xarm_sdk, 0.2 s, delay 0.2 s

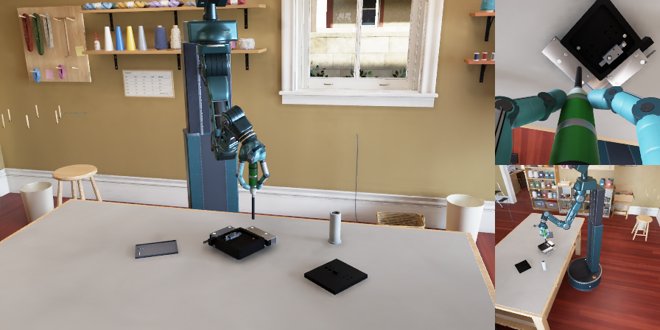R 500 32 992, 0 1 -100, -75 -66 -1, 24, tips 0 -21 151, 18 10 151, -18 10 151. Base. Camera 1959 -369 1548, -92 24 -30, 26 96 -3
arm.set_servo_cartesian([500.0, 32.4, 991.6, -179.6, 0.1, -48.3])
arm.set_gripper_position(140)
arm.move_thumb(0.0, -20.6, 151.3)
arm.move_index(17.5, 10.1, 151.3)
arm.move_middle(-17.8, 10.3, 151.0)
base.move(0.0, 0.0, 0.0)

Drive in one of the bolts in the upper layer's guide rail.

arm.set_servo_cartesian([485.7, -32.8, 974.4, -180.1, -0.1, -52.6])
arm.set_gripper_position(57)
arm.move_thumb(0.0, 3.2, 137.4)
arm.move_index(-8.4, -8.9, 131.3)
arm.move_middle(7.1, -8.7, 132.1)
